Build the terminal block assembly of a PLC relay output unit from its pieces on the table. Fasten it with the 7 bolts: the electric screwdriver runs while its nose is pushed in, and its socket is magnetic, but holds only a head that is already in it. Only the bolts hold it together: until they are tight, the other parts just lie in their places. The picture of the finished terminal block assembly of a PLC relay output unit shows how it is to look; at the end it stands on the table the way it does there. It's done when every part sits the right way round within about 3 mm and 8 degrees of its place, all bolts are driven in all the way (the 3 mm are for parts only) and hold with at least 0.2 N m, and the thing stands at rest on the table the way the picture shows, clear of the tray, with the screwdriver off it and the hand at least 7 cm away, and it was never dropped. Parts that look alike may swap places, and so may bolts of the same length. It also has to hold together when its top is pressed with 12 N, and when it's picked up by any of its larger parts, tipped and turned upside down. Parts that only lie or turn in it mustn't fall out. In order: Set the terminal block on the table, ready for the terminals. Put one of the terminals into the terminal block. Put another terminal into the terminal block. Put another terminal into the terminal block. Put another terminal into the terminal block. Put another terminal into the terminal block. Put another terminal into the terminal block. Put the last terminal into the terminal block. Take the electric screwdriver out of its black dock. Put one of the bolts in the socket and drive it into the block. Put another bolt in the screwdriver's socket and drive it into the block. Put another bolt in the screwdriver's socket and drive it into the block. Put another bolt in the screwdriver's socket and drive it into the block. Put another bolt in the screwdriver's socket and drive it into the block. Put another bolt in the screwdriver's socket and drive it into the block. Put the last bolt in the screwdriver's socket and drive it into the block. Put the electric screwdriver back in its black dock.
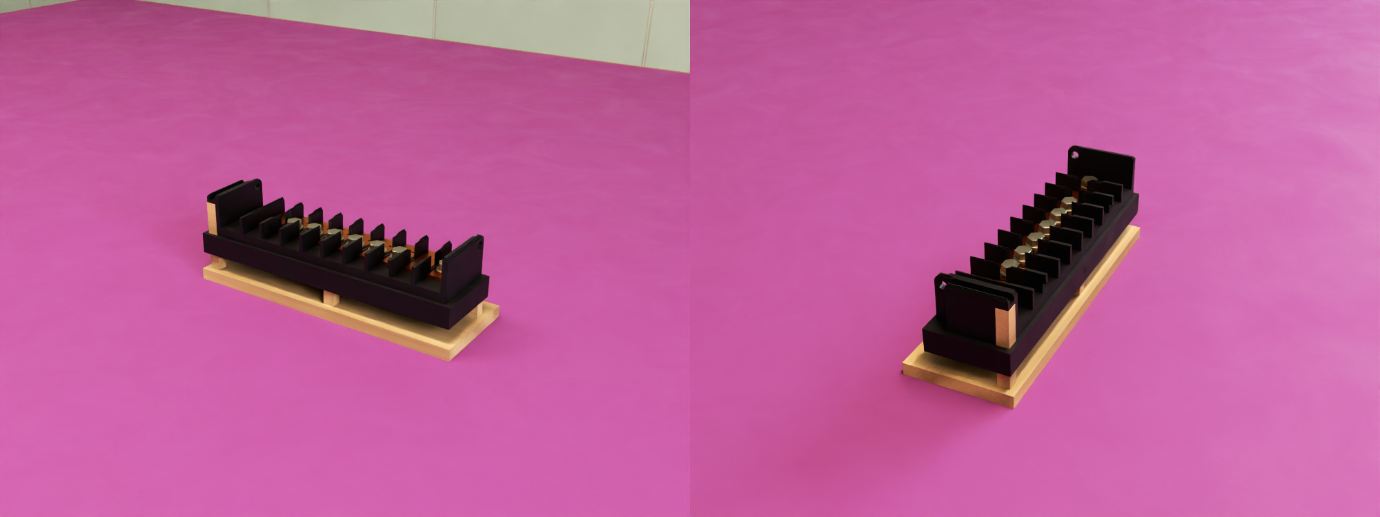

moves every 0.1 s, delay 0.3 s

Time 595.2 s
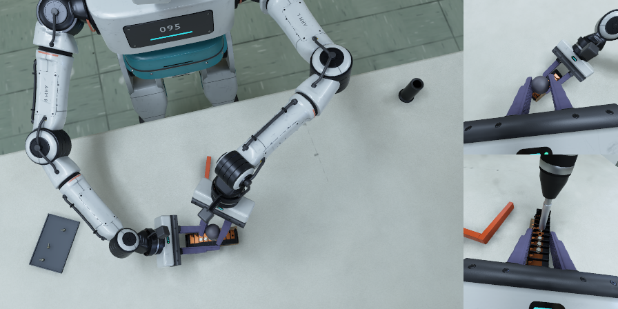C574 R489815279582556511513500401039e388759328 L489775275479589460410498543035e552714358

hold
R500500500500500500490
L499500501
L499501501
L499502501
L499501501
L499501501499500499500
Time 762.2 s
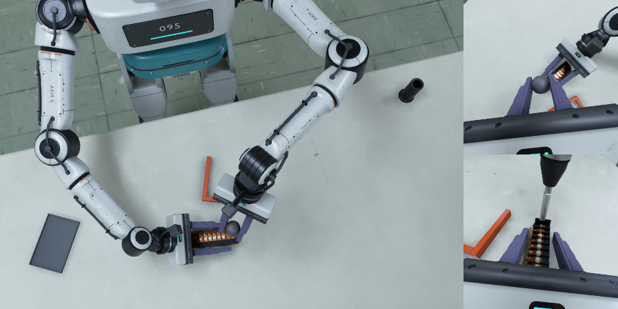C574 R496814280582556511513500401054e393757327 L502773278480589459409499542035e561713363

R482473495e481484496 L540492521502486499500e523491523
R481470495 L543494524503484500500
R482466495500500499500 L542496526503483500500
R482462495 L541496526502483499500
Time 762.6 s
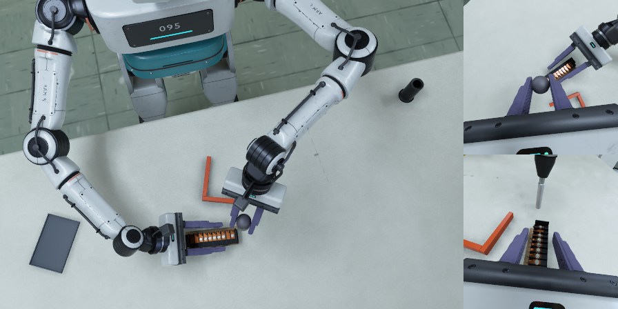C574 R491806279582556510512500401054e386752326 L512769283487590458404499529035e568710370

R481460496 L542495526502483499500e519495527
R481461496 L542495527502483499500
R482463496e488480500 L542494528502484499500
R484470498 L543495528501484499500
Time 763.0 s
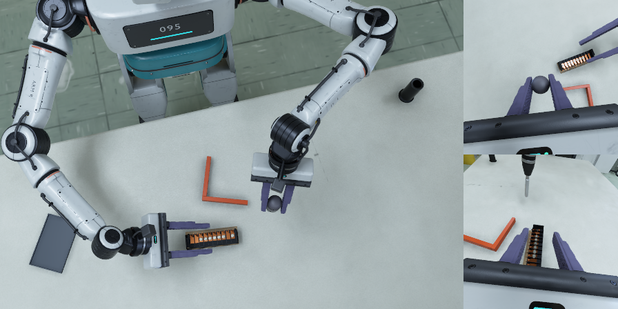C574 R483791276583555510512500401054e377745326 L531768295498591459400499503035e578708382

R487478499500499501500 L543497528501483500500
R492487499 L542498528501483500500
R497494500 L541497528501483499500
R499498501 L540496529501483499500e509502527
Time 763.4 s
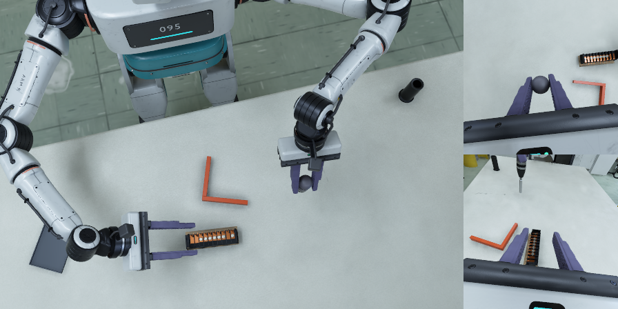C574 R475776275583556510512500401054e372738326 L550766308509592461402500478035e586709396

L538495530501483499500
R500499500 L537495531501483499500
L538495532501482499500
R500500500 L539494532500482500500
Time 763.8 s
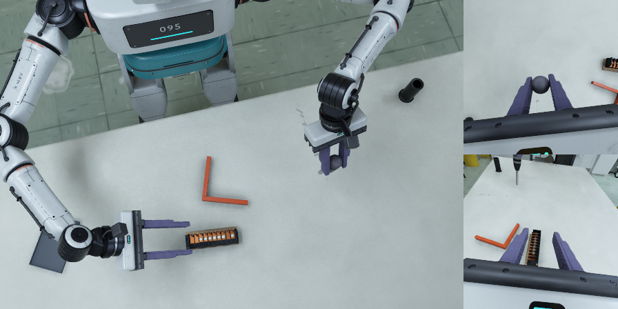C574 R473773275582556511513500401054e371737326 L568765321519592466412501453035e591711409

L538494533500483500500
L538494534500483499500
L537494534500482498500
L536493535500482499500
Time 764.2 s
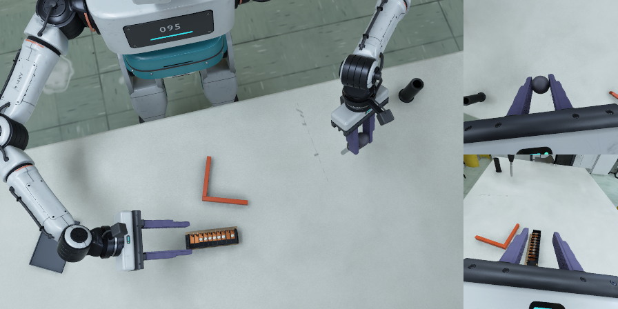C574 R474773275582556511513500401054e372737326 L585763335527592473428501431035e594716421

L536492535500483499500
L536493535500483499500
L536494534499482499500
L535495534499482498500
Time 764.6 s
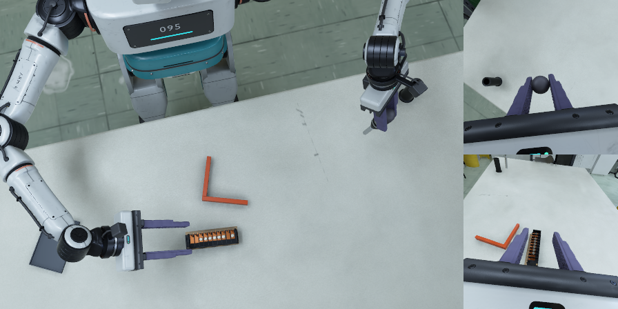C574 R473773275582556511513500401054e372737326 L603760353536592482451502413035e594722433

L534495534500482498500
L533495535500482498500
L533496537499482498500
L533497538499482498500e496513514
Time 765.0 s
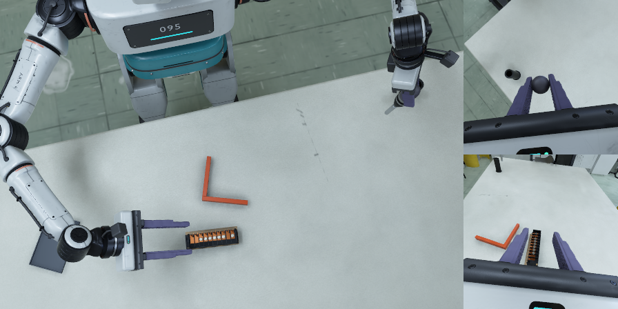C574 R474773275582556511513500401054e372737326 L618758368541591491477501403035e593727441

L532497537499483499500
L526500530499486499500
L519505522499489498500
L511511513500493498500
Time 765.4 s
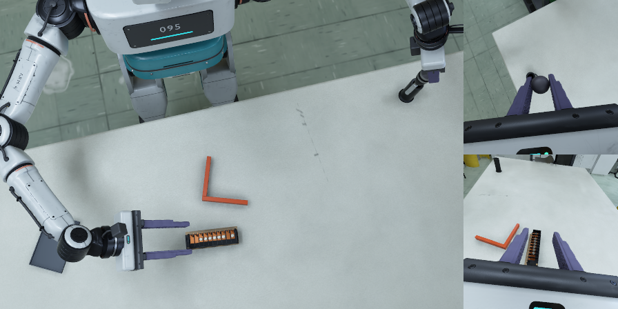C574 R474773275582556511513500401054e372738326 L633757385544590501504499400035e592732447

L504516506
L501520500500499500500
L500522499e497508505
L499524498
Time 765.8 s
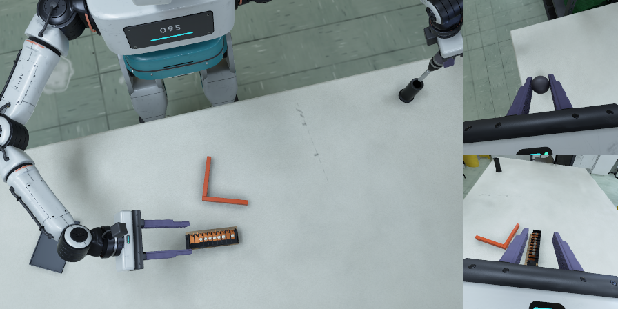C574 R474773275582556511513500401054e372738326 L638760392545589506516499401035e590734451

L499525499
L499525500
L500523499
L500519499
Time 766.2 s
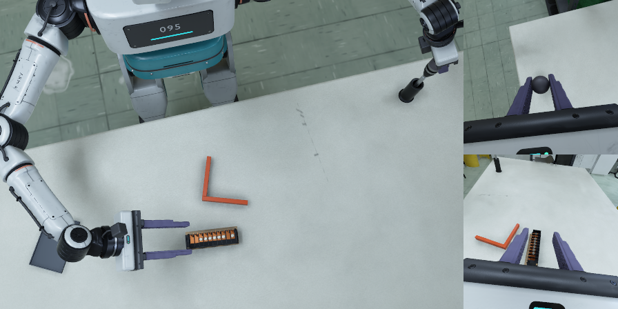C574 R474773275582556511513500401054e372737326 L639773391545589506517499401035e589737453

L499514500
L499510500
L499508500
L500506500
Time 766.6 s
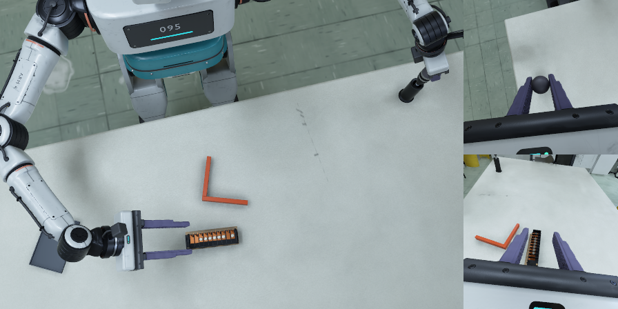C574 R474773275582556511513500401054e372737326 L639782391545589506516499401035e588737455

L500505500
L499505501
L499504500
L499502499
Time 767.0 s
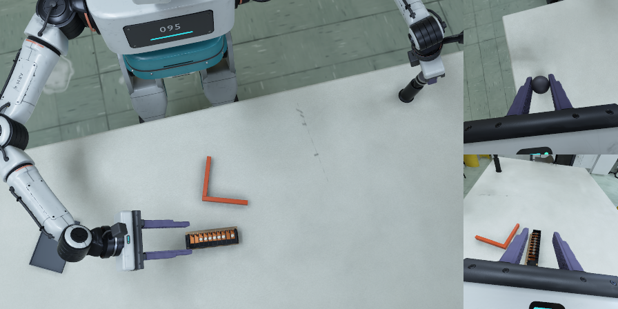C574 R474773275582556511513500401054e372737326 L639785391545589506517499401035e588738456

L499501499500500501535
L499501499
hold
L499500499499500500500
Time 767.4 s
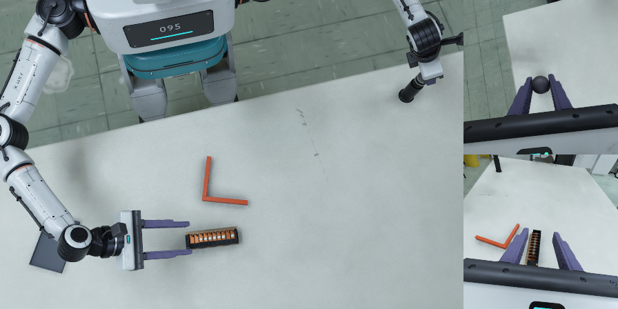C574 R474773275582556511513500401054e372737326 L639786391545589507517499401035e588738456

L500500500
hold
hold
hold
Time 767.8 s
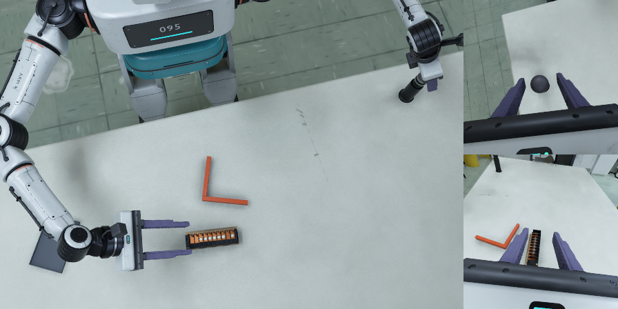C574 R473773275582556511513500401054e372737326 L638787391545589506517499401070e588738456

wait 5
L499497499
L496493499
L493487499
L491481499e501502497
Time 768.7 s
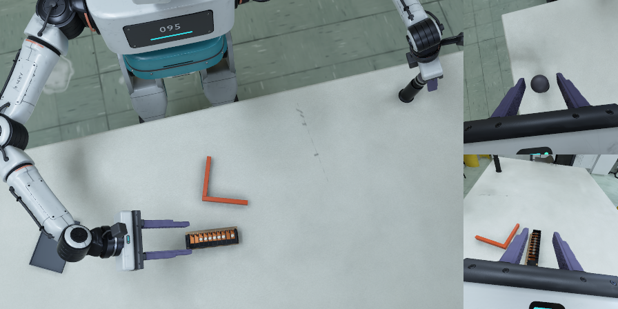C574 R473773275582556511513500401054e372737326 L638786391545589506517498401070e588738456

L489477498
L488475498
L488475499
L489477499
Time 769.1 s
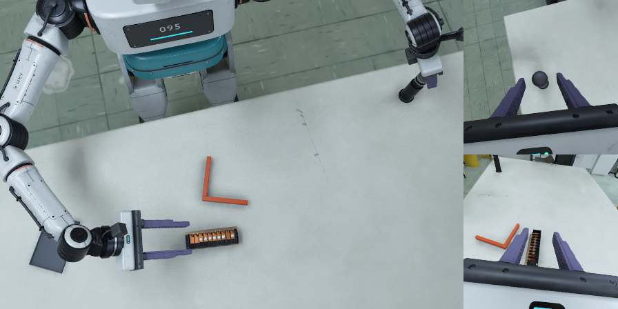C574 R473773275582556511513500401054e372737326 L634778390545589506516498401070e588738455

L492482498
L494488498
L497494499
hold
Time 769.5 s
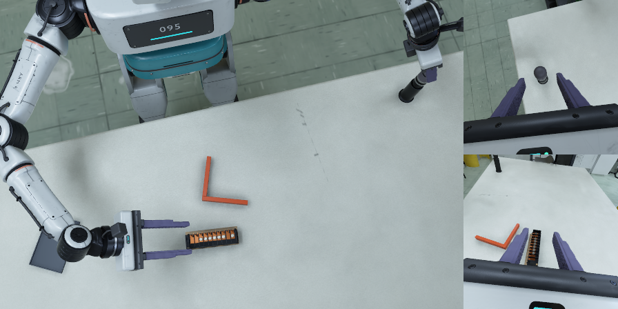C574 R473773275582556511513500401054e372737326 L630768390545589506517498401070e589736453

L500499500
hold
hold
hold
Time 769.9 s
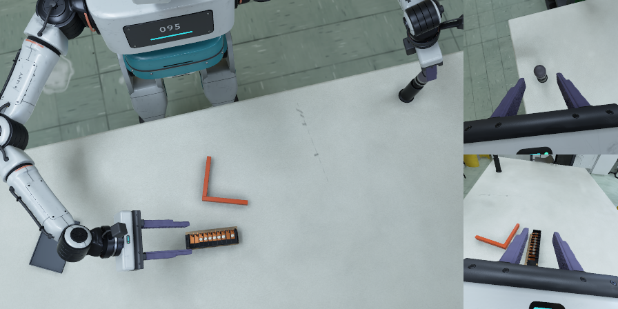C574 R473773275582556511513500401054e372737326 L629767389545589506517498401070e590735452

hold
hold
hold
hold
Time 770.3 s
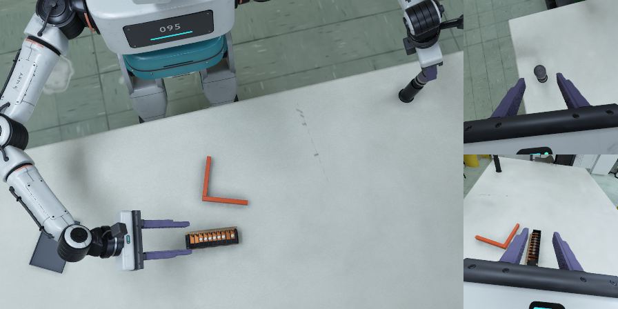C574 R473773275582556511513500401054e372737326 L629767389545589506517498401070e590735452

hold
hold
hold
hold
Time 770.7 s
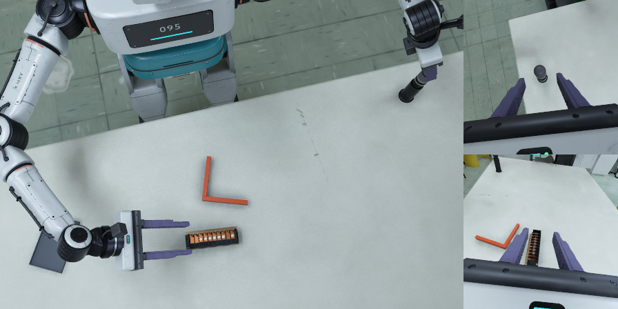C574 R473773275582556511513500401054e372737326 L629767389545589506517498401070e590735452

done
